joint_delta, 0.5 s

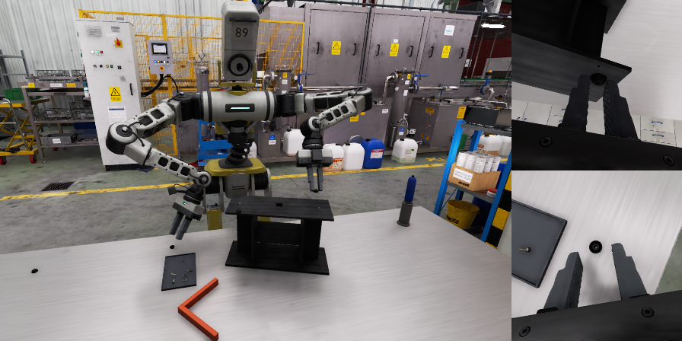R joints 74 43 -123 120 36 -91 -30, 352 -269 47, 32 -48 -82, -83 -56 0, 32. L joints 104 55 -115 126 55 -60 -108, 465 184 230, 56 -10 -82, 18 98 0, 16. Torso joints 447. Base. Camera 1197 -186 570, -92 21 -34, 22 97 1

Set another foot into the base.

L471476496463477521507497 B500500500
